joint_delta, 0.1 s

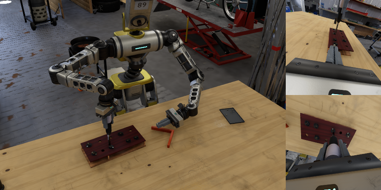R joints 80 65 -77 103 -94 94 4, 435 -323 958, 0 0 -100, 55 -83 0, 34. L joints 37 25 -57 77 -55 49 -89, 450 -50 865, 0 -98 -20, -100 0 1, 2. Torso joints 417. Base. Camera 1428 -606 1794, -76 36 -55, 42 91 0

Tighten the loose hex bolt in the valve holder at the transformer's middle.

R508502506505506511503466 L496499500498500500494499 T504 B500500500
